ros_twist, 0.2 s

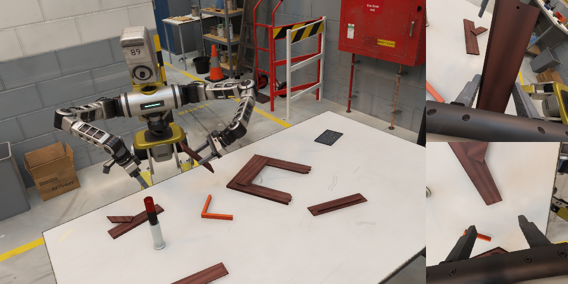R 504 -103 150, 0 36 -93, -96 -27 -10, 76. L 449 154 179, -12 -85 -51, -95 -5 31, 57. Base. Camera 1775 8 982, -86 14 -49, 22 97 -11

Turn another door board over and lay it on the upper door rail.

right_twist: {linear: {x: 0.078, y: -0.021, z: -0.216}, angular: {x: -0.89, y: -0.10, z: 0.36}}
right_gripper: {position: 0.076}
left_twist: {linear: {x: 0.004, y: 0.239, z: -0.033}, angular: {x: 0.80, y: 0.35, z: 0.21}}
left_gripper: {position: 0.047}
cmd_vel: {linear: {x: 0.000, y: 0.000}, angular: {z: 0.00}}
